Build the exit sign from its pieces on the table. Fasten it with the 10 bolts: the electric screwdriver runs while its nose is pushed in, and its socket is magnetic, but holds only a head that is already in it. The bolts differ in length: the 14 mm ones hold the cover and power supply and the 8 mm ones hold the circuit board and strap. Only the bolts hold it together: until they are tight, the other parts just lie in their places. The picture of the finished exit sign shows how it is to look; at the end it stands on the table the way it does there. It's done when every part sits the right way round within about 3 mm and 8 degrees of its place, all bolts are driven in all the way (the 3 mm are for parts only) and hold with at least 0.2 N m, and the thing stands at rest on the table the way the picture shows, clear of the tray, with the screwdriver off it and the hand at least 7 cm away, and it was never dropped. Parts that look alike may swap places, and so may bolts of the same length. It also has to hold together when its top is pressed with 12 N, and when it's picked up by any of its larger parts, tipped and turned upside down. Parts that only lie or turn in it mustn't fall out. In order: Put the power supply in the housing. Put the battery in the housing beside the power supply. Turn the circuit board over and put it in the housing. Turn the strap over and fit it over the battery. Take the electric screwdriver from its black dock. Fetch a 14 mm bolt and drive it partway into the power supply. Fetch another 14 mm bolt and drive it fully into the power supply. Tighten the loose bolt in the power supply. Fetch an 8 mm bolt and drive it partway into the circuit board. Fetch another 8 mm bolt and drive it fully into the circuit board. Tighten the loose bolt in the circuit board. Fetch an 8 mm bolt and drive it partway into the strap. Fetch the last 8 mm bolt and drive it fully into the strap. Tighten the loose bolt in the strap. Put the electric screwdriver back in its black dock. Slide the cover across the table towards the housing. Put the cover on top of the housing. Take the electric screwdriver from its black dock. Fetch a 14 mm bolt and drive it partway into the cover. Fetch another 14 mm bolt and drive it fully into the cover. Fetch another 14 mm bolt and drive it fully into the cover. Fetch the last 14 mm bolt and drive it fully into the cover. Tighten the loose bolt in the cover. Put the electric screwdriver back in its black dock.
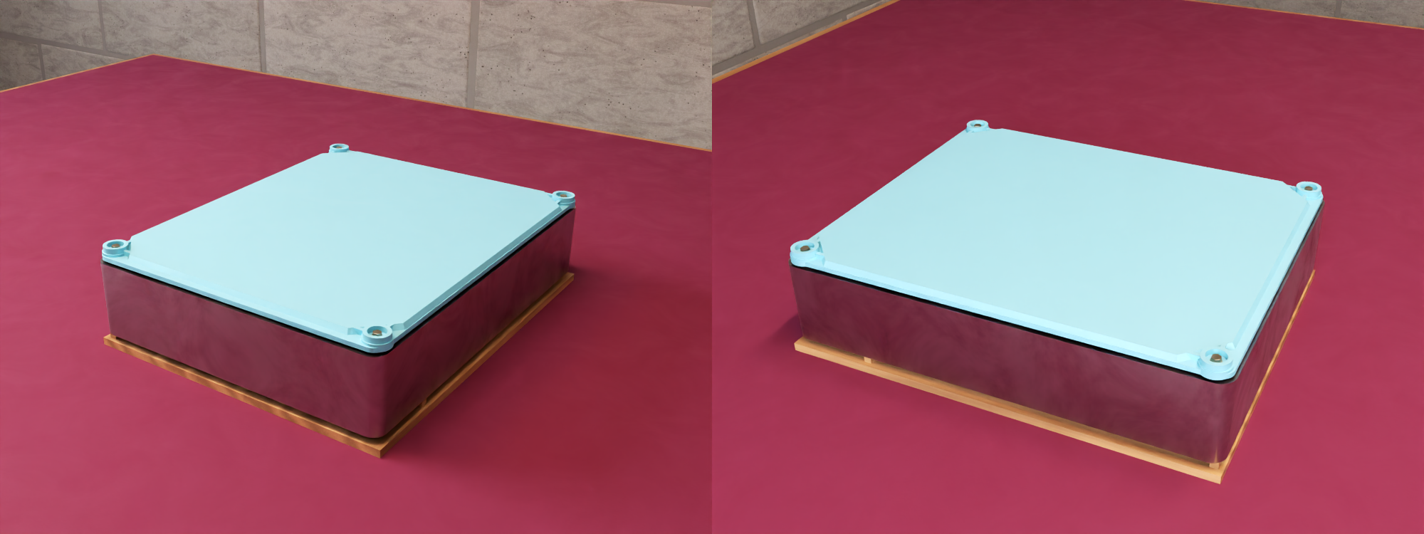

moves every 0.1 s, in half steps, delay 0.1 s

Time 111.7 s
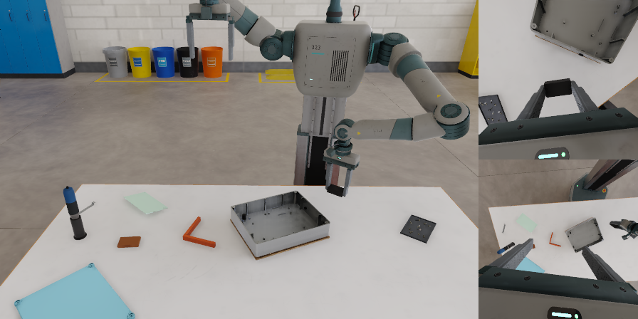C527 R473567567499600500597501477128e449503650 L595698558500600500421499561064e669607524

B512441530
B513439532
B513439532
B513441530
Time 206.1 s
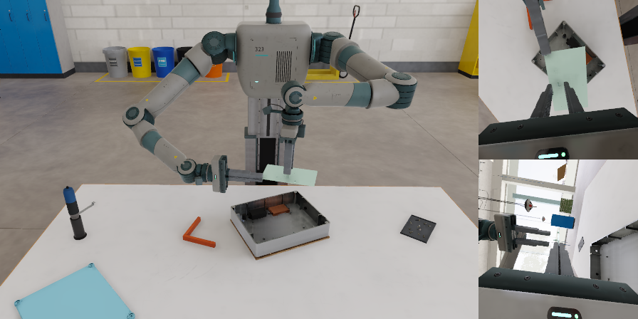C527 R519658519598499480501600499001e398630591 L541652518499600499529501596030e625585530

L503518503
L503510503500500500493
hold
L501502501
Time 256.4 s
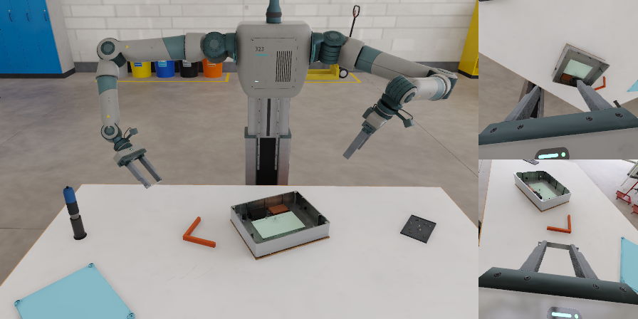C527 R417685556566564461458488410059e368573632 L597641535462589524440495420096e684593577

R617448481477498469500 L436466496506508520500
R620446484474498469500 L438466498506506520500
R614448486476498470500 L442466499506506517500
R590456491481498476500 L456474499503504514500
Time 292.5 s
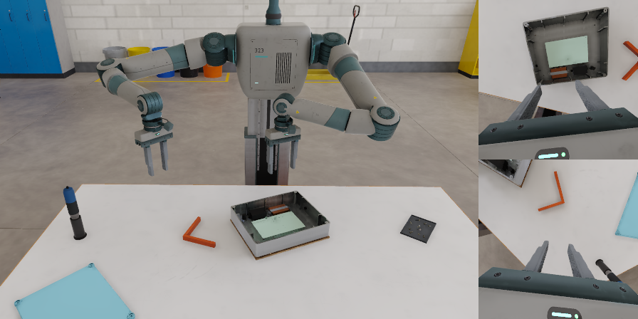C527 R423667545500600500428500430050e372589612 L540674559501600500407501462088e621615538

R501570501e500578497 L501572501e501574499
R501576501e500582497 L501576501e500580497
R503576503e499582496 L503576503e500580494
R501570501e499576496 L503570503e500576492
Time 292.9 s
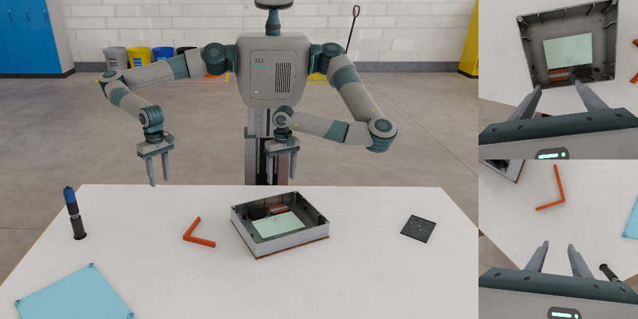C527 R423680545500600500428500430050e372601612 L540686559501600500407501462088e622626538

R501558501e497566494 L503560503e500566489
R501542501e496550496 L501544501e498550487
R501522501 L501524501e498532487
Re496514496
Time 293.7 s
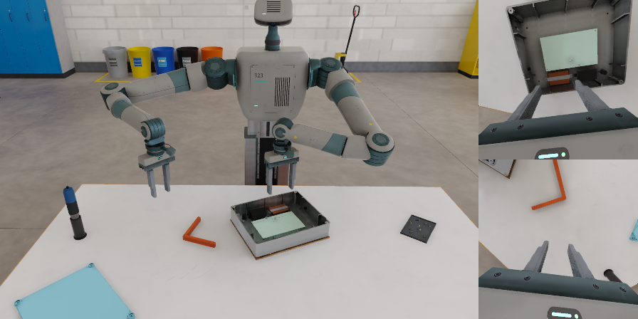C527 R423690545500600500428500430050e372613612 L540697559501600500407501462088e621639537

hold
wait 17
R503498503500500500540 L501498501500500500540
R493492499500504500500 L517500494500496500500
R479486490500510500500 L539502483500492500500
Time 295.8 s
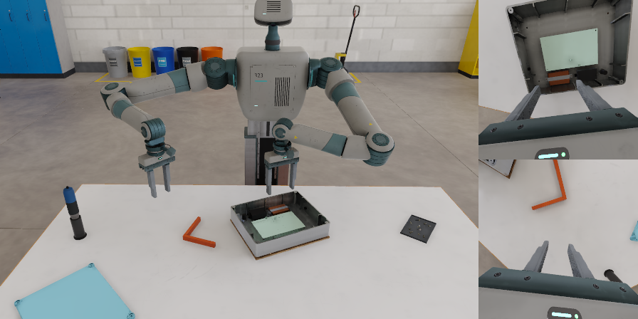C527 R423690545500600500428500430056e372613612 L540697559501600501407501462109e621639537

R460474480500518500500 L570504468499486501500
R447466474500526500500 L597506458500480503500
R438458467499530501500 L613504451499478501500
R432454461499534501500 L618502448500476500500e628466550
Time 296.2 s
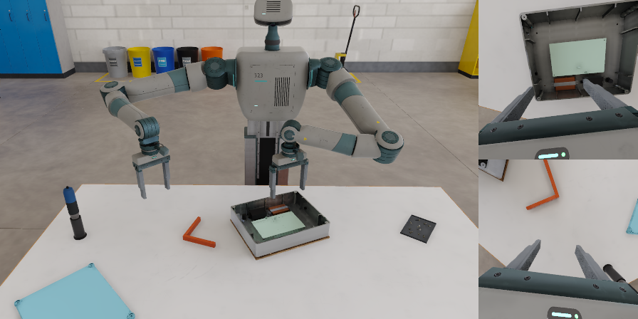C527 R417687542500600500423500437090e371611612 L550698554501600501410501456128e633638541

R428452460500534500500 L616502445500476500500
R425452460500536500500 L616502443500476500500
R426452461500534500500 L616502443500476500500
R428454462499534501500 L617504444500476500500
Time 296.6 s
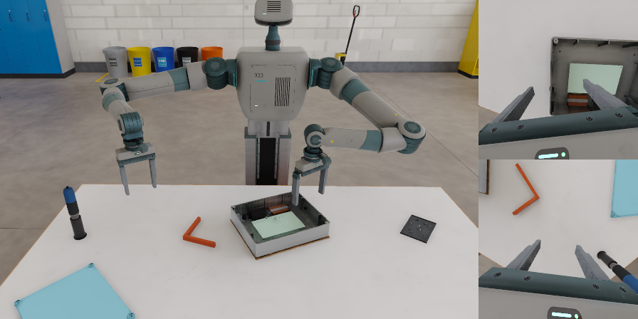C527 R405680535501600500411501453090e371609613 L569698545500600501417501444128e654632550

R430454462499534501500 L620502444499476499500
R429454464500536503500 L618498445499476499500e580460562
R429454464501536501500 L617498444499476499500
R429454464501536501500 L616502443500476500500
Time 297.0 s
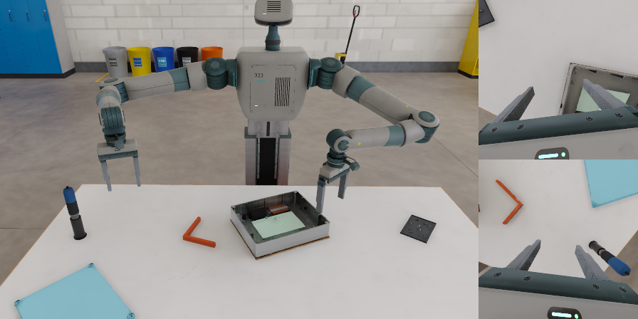C527 R393672528501600500404501472090e371608610 L589699536500600501426501433128e670627561

R428454462499534501500 L618504445500476500500
R428454462499534501500 L621504454500476500500
R426452461499534501500 L626502469497476500500
R426452461499534501500 L626502489497476500500
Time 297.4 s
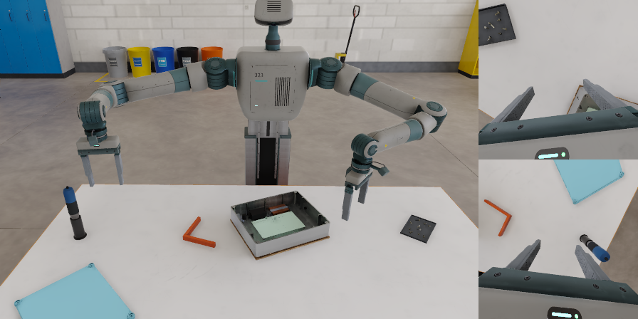C527 R380665521501600500400501493090e372608605 L608700526500600501436501423128e680621571

R425454462500536503500 L627502505499476499500e554466576
R426458464500536503500 L629502515499476499500
R423470481500538503500 L630502516500476500500
R422490505500538503500 L630502519500476500500
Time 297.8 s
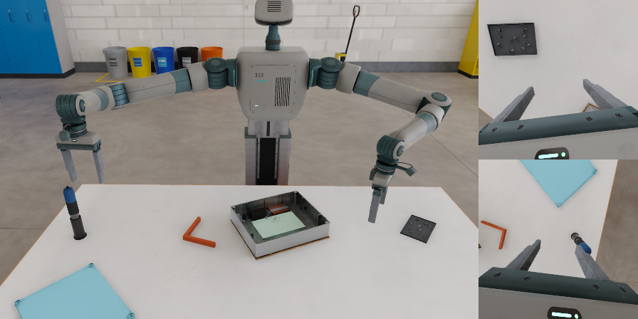C527 R368657514501600500401501514090e375608597 L630700525500600501448500415128e689616584

R422508530500538503500 L630502519500476500500
R424520546500536503500 L630502519499478499500
R430526551499534501500 L632502517499476499500
R438526549499530501500 L630504516500476500500
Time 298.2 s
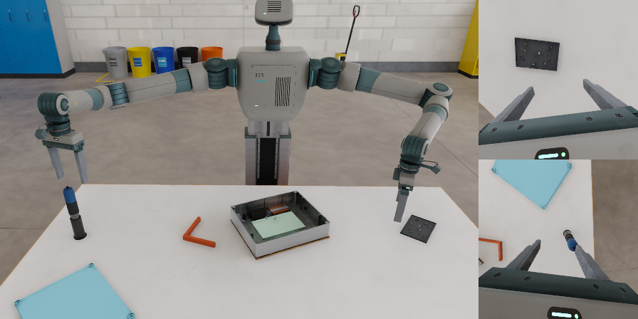C527 R355657517501600501406500535090e375607597 L651701528499600501460500408128e696611598

R451526539499524501500 L623504515500478500500
R466524526500518500500 L610504513500480500500
R483520514 L582508511499486499500
R493514507 L551512508499490499500
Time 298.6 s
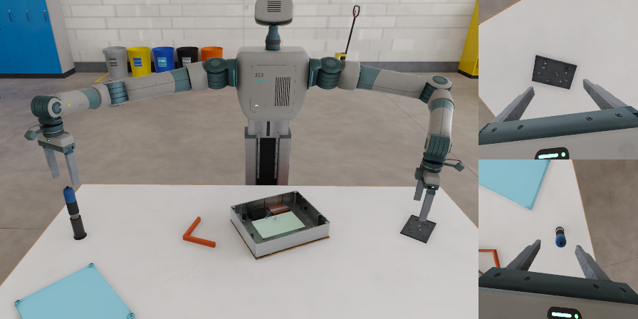C527 R346662523500600500413500549090e373607603 L672702531499600501472500404128e699607607

R499510504 L524514507
R500506503 L510512504
hold
hold
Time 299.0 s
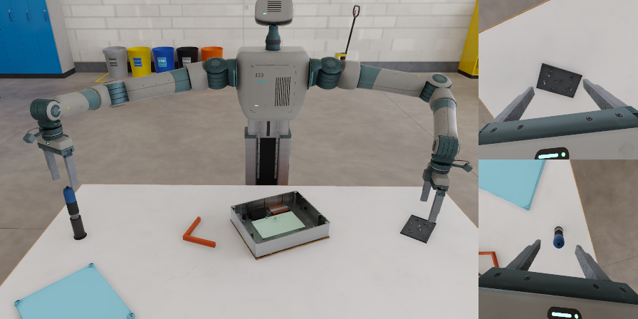C527 R345665524501600500414500551090e373608603 L679704532499600500476500403128e699606609

hold
hold
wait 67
R501506504500502500466 L500500503500504500500
R500530506 L500502506500520503500
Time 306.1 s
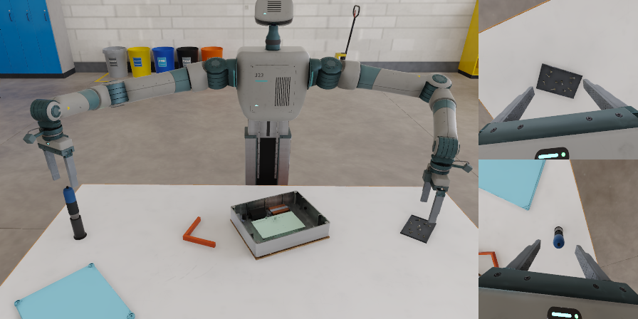C527 R345665524501600500414500551090e373608603 L679704531500600500476500403128e699606609

R500558508 L500504508501538504460
R499590507 L502504513500556506460
R500606506 L502506513499568507460
R500608503 L500506514497576509460
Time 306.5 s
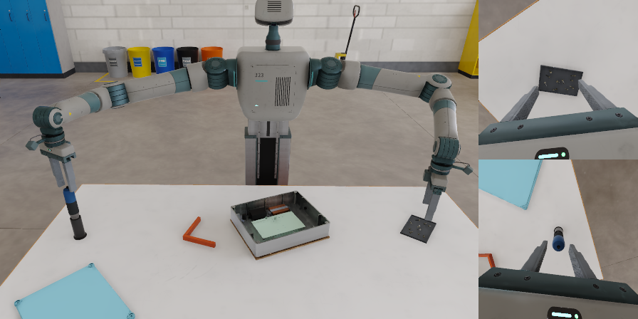C527 R345673524501600500414500551056e373610604 L679705532498600501459500409089e699606609

R501592501 L502508513499580510460
R501566501 L502506513497580509460
R501542501499500501500 L502506513496580510500
R500522503 L503506514494580509500
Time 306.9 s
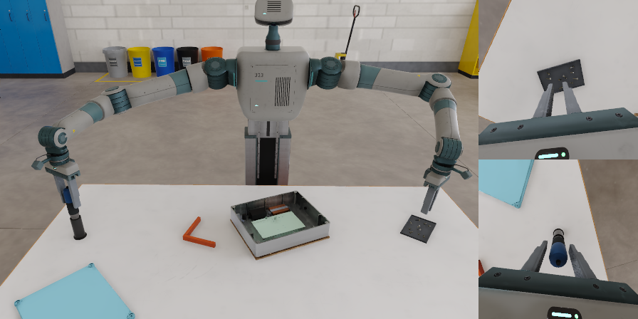C527 R345690524501600501414500551056e374615603 L679706534493600502424496436010e700606611

R501512504 L503508517493580510500e501494501
L502508516493580510500
L503506514492580511500
L503506514492580511500
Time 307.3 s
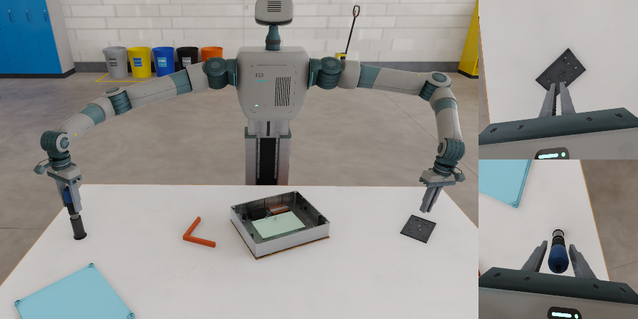C527 R345693525500600500414500551056e374616604 L679707537488599502403489477010e700605612

L503506514490578510500
L502506516487578510500
L502506516487578510500
L502506516487580510500
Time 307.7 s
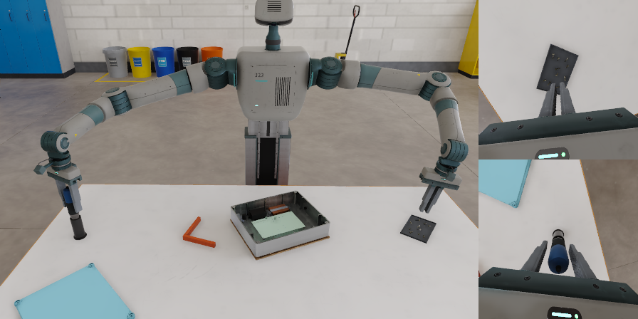C527 R345693525500600500414500551056e374616604 L679709539483599503404483524010e700605613

L502506513486580511500
L503508514486578511500
L503508514483578511500
L503506514483578511500
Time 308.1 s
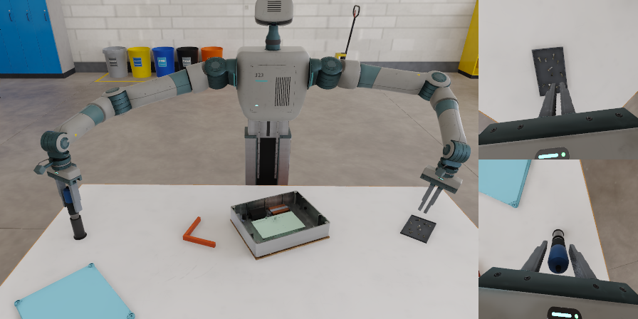C527 R345693525500600500414500551056e374616604 L680710541479598504427481565010e700605614

L502506516482578513500
L503506514482578513500
L503506514479576513500
L500506511479576513500
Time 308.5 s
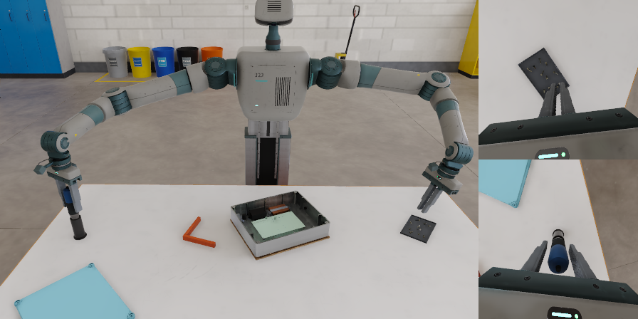C527 R345693525500600500414500551056e374616604 L680711544474596505464485592010e700605614

L499510510479572513500
L496518507482562510500
L494526506486548509500
L496528504490530504500
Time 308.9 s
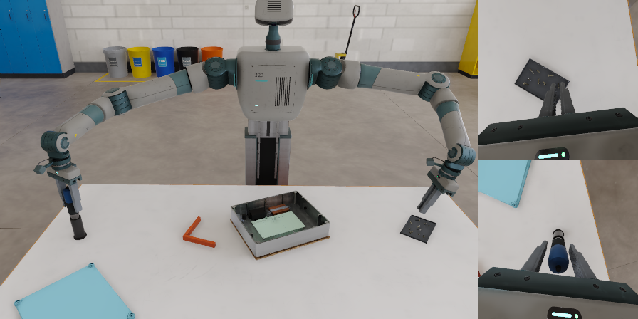C527 R345693525500600500414500551056e374616604 L680713545469595506506496600010e700606614

L497524503
L497518503
L497512503500500500500
hold
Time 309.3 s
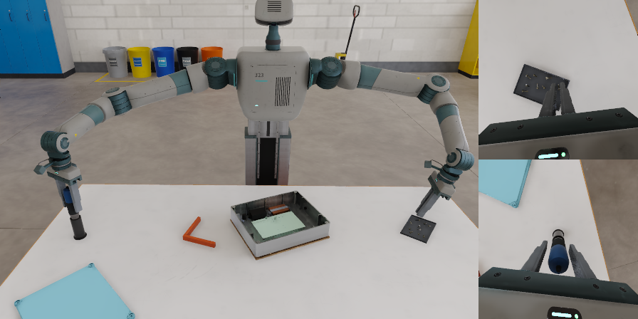C527 R345693525500600500414500551056e374616604 L680718545468595506519500598010e700608613

hold
hold
hold
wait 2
R500498500500500500460
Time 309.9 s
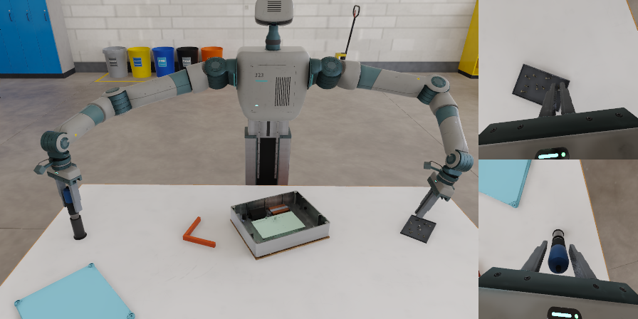C527 R345693525500600500414500551056e374616604 L679719545468595506519500598010e700609613

R500498500500500500460
R501498501500500500462
hold
hold
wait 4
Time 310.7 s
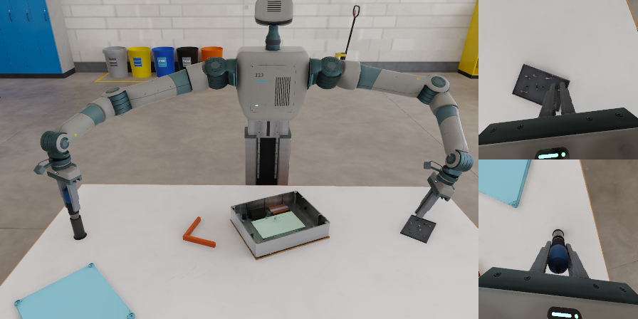C527 R345693525500600500414500551037e374616604 L679719545468595506519500598010e700609613

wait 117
L500500500
L499504501
L496508501
L494512503e497502489
L494512503
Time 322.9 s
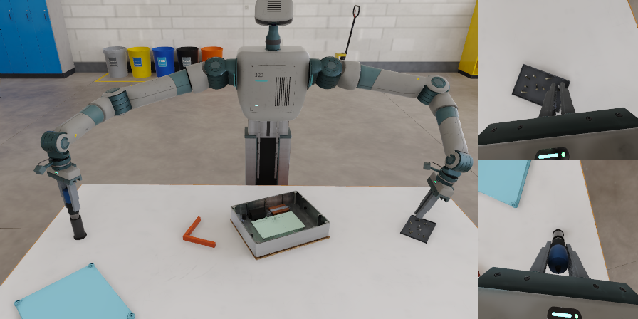C527 R345693525500600500414500551037e374616604 L679720545468595506519500598010e700609612

L496512501
L496510501
L499508501
L497506503
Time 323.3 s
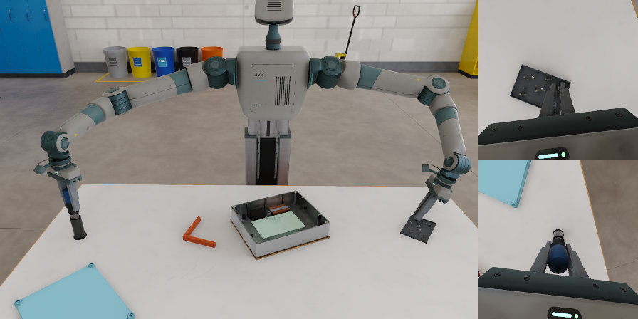C527 R345693525500600500414500551037e374616604 L678722545468595506519500598010e699609611

L497506503
L497506503
hold
L500504503
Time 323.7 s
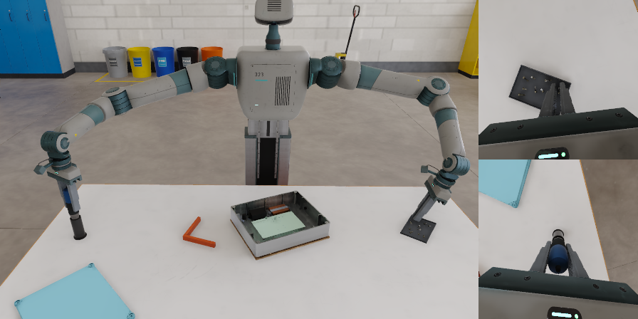C527 R345693525500600500414500551037e374616604 L678723545468595506519500598010e699610611

hold
hold
L499502501
L499502501
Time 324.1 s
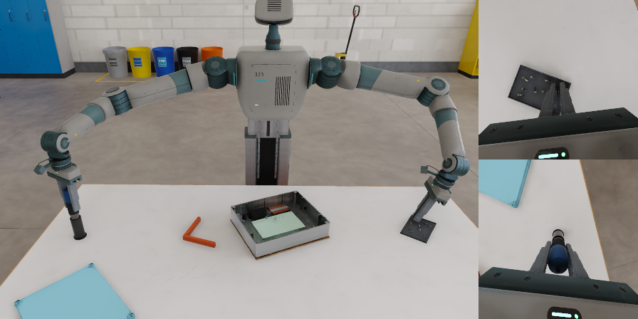C527 R345693525500600500414500551037e374616604 L678723546468595506519500598010e699610611

L499504501
hold
hold
L500502503
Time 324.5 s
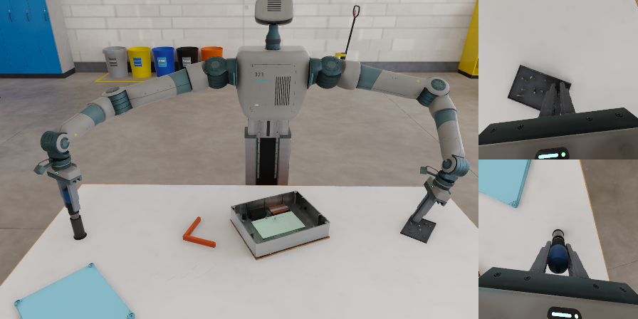C527 R345693525500600500414500551037e374616604 L677724545468595506519500598010e699611610

hold
L501498501
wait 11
L500500503500500500497
hold
L500500503500500500497
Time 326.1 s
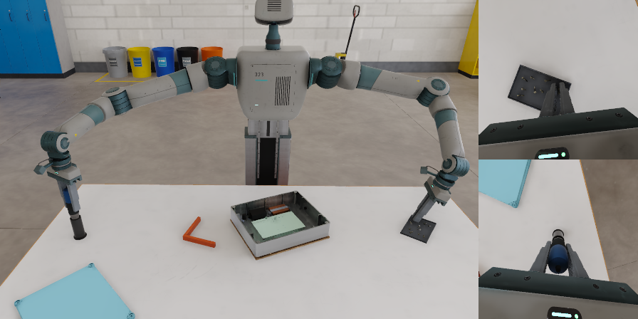C527 R345693525500600500414500551037e374616604 L677724545468595506519500598004e699610610

hold
hold
hold
hold
L500500500500500500506
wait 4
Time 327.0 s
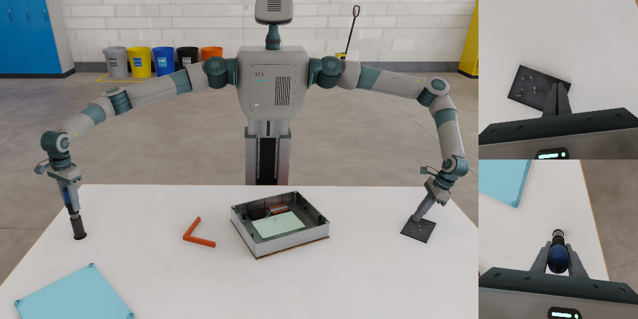C527 R345693525500600500414500551037e374616604 L677724545468595506519500598002e699611610

L500500503
hold
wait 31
R501486501 L501492501
R501462501 L500476503500498500500
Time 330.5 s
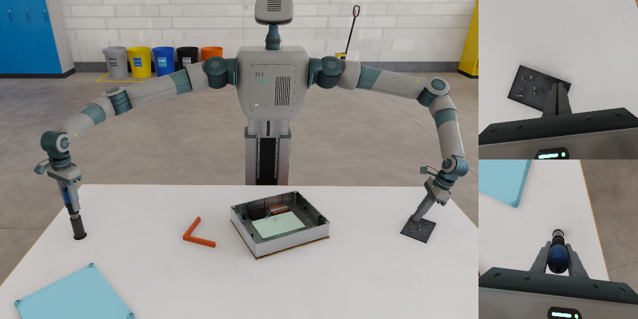C527 R345693525500600500414500551037e374616604 L677724546468595506519500598002e699611611

R503428500 L493464499503490503500
R503392500 L482460493509474506500
R506374500500498500500 L467468485514460508500
R508368500500494497500 L455478475518452510500
